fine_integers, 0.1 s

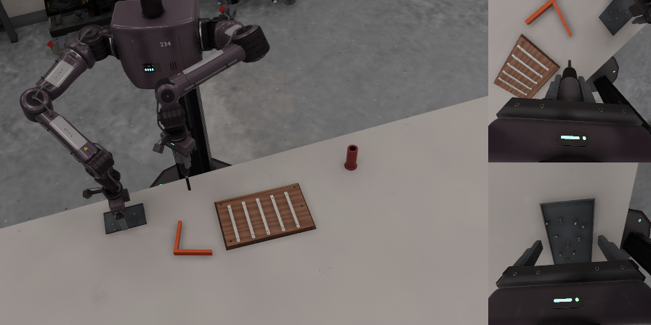R 486 -185 793, 0 0 -100, -97 -24 0, 110. L 465 70 1026, 0 0 -100, -65 -76 0, 32. Base. Camera 1642 324 2324, -66 -3 -75, 3 100 -7
48613,-18481,79303,-24659,19407,-2,10983,46451,6966,102585,-29492,10795,-29,3182,0,0,0

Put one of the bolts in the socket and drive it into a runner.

48592,-18511,81978,-24904,19064,-38,11000,46441,6960,102692,-29486,10785,-28,0,-7,-1,-6
